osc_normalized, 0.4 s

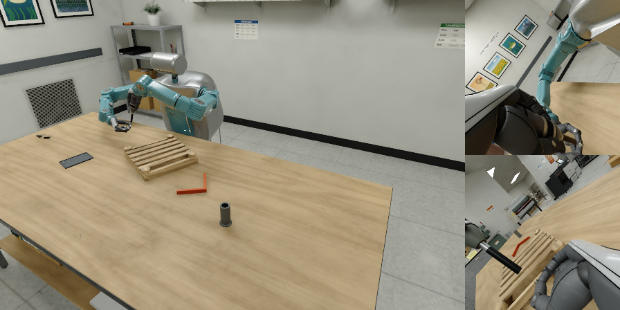R 479 -97 109, -50 85 -16, 86 47 -21, 0, tips 18 40 107, 19 52 108, 7 45 63. L 480 -45 245, 6 -34 -94, 33 89 -30, 25, tips 18 -27 123, 23 -67 124, 6 -67 123. Base. Camera 1487 1180 761, -75 -45 -49, -50 87 -2

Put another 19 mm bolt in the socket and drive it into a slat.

[0.052, -0.034, -0.006, -0.068, -0.010, -0.007, 1.00, 0.000, 0.000, 0.000, 0.000, 0.000, 0.000, 0.000, 0.000, 0.000, 0.013, 0.053, 0.041, 0.010, 0.019, 0.028, 0.79, 0.000, 0.000, 0.000, 0.000, 0.000, 0.000, 0.000, 0.000, 0.000, 0.000, 0.000, 0.000]
